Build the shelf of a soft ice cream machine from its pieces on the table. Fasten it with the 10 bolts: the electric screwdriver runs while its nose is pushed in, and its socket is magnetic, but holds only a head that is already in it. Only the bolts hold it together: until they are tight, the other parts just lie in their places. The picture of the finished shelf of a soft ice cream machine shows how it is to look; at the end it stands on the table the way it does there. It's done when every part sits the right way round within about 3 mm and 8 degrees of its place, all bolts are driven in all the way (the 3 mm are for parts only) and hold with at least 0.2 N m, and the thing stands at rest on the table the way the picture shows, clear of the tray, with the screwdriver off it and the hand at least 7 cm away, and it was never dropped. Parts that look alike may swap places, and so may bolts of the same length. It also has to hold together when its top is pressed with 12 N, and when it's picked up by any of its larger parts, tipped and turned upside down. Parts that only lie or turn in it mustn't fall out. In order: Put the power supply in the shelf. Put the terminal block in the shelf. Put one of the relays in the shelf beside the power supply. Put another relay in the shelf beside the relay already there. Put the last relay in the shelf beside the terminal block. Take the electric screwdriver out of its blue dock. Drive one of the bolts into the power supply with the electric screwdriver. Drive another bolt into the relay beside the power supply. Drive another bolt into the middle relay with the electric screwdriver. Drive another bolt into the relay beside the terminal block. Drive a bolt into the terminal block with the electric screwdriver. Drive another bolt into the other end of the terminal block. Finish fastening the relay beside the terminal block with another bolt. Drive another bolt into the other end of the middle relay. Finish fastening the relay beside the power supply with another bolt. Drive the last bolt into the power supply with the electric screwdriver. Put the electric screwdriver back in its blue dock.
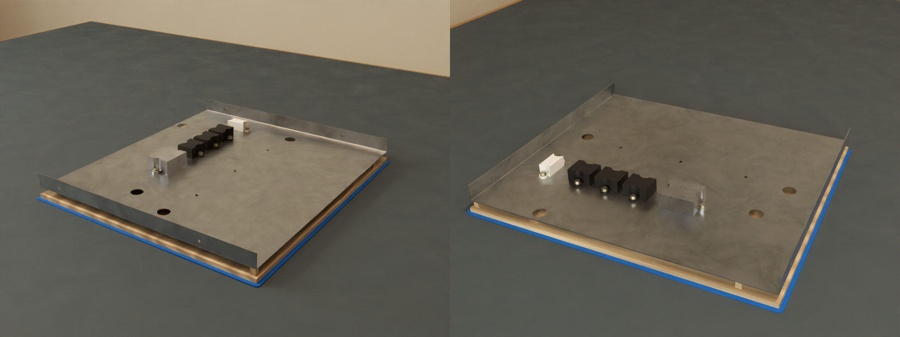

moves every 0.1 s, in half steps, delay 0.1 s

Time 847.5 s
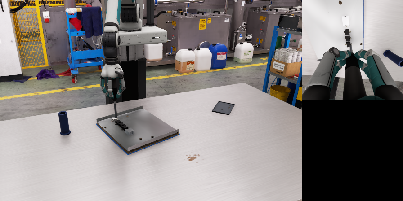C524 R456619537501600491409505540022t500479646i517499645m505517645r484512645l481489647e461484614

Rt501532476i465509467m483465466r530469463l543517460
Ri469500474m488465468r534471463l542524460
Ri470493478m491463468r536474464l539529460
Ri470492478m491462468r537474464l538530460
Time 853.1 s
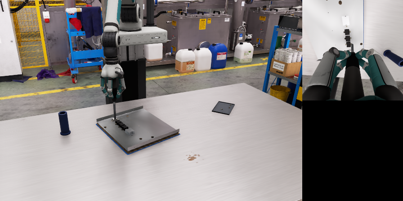C524 R456619537501600491409505540022t500479646i520498644m511514646r491515645l482495646e461484614

Rt501534474
Rt501534474
Rt501534474
Rt501534474
Rt501534474i457493471
Rt501534474
Rt501534474
Rt501534474
Rt501534474
Rt501534474
Rt501534474
Rt501534474
Rt501534474
Rt501534474
Rt501534474l540520456
Rt501534474
Rt501534474
Rt501534474
Rt501534474
Rt501534474
Rt501534474
Rt501534474
Rt501534474m474468464
Rt501534474
Rt501534474
Rt501534474
Rt502534474
Rt502534474
Rt502534474
Rt502534474
Rt502534474
Rt502534474
Rt502534474
Rt502534474
Rt502534474
Rt502534474m473468464
Rt502534474
Rt502534474
Rt502534474
Rt502534474
Rt502534474
Rt502534474
Rt502534474
Rt502534474
Rt502534474i458493472
Rt502534474
Rt502534474
Rt502534474
Rt502534473
Rt502534473
Rt502534473
Rt502534473
Rt502534473
Rt502534473m473468463
Rt502534473
Rt502534473
Rt502534473
Rt502534473
Rt502534473
Rt502534473
Rt502534473
Rt502534473
Rt502534473
Rt502534473
Rt502534473
Rt502534473
Rt502534473l540521456
Rt502534473
Rt502534473
Rt502534473
Rt502534473
Rt503534473
Rt503534473
Rt503534473
Rt503534473
Rt503534473
Rt503534473
Rt503534473
Rt503534473
Rt503534473
Rt503534473
Rt503534473
Rt503534473
Rt503534473i458493473
Rt503534473
Rt503534473
Rt503534473
Rt503534473
Rt503534473
Rt503534473
Rt503534473
Rt503534473m472468463
Rt503534473
Rt503534473
Rt503534473
Rt503534473
Rt503534473
Rt503534473
Rt503534473
Rt503534473
Rt503534473
Rt503534473
Rt503534473
Rt503534473
Rt503534473
Rt503534473
Rt503534473
Rt503534473
Rt503534473
R501496504t503534473
R509490506500494500500t503534473
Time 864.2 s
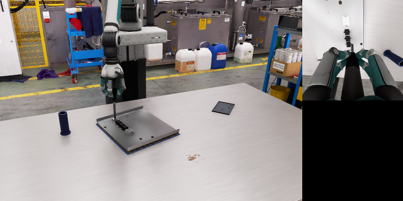C524 R456619538501600491409505540022t500479646i520498644m511515646r491515645l482495646e461484614

R524482510500484500500t503534473
R550476518500466500500t503534473
R574476528500450500500t503534473
R591478533500438500500t503534473
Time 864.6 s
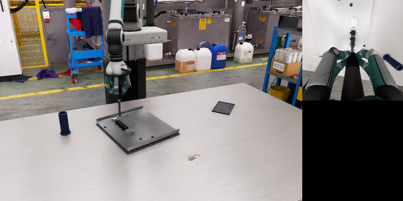C524 R466616541503600492402504518022t500479646i520498644m511515646r491515645l482495646e466480617

R597482532500434500500t503534473
R601488531500432498500t503534473
R603494533500432498500t503534473
R604492534500432498500t503534473
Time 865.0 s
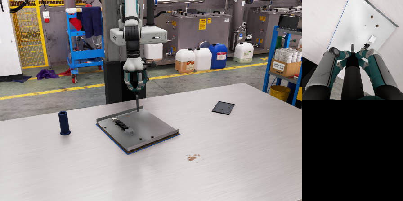C524 R488614547507600493405504469022t500479646i520498644m511515646r491515645l482495646e475477621

R604492534500432500500t503534473
R599492533500432500500t503534473
R597494530502432498500t503534473
R596498528502432498500t503534473
